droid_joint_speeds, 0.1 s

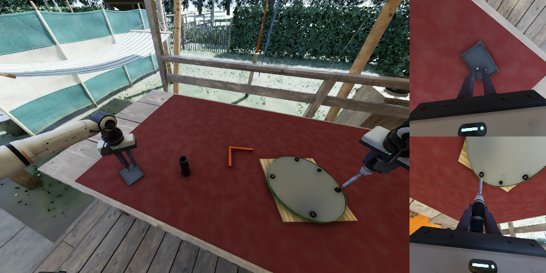R joints 117 77 -125 108 -122 81 -85, 472 -538 209, 28 -49 -83, 86 50 0, 31. L joints 61 56 -73 78 -104 80 -131, 500 398 42, 0 0 -100, -46 89 0, 22. Torso joints 381. Base. Camera 152 7 594, 72 7 -69, 9 -100 0

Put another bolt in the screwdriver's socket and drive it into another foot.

[-0.08, -0.01, -0.02, -0.01, -0.05, -0.07, 0.06, 1.00, -0.11, 0.03, -0.03, 0.14, -0.05, -0.11, 0.16, 0.91, 0.000, 0.000, 0.000, 0.00]
